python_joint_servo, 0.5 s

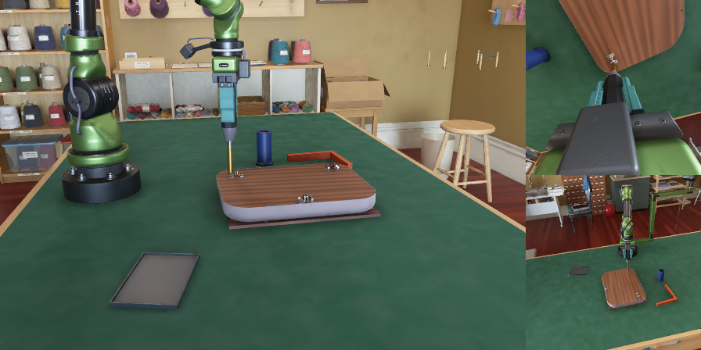R joints 27 -2 13 122 -19 70 -19, 290 -71 178, 0 0 -100, -25 -97 0, 32. Camera 200 -1078 375, 15 94 -32, 99 -16 -1
arm.servo_j([0.468, -0.037, 0.228, 2.133, -0.336, 1.230, -0.334])
arm.gripper.move(0.032)

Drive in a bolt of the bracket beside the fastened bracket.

arm.servo_j([0.465, -0.035, 0.230, 2.139, -0.331, 1.219, -0.326])
arm.gripper.move(0.001)
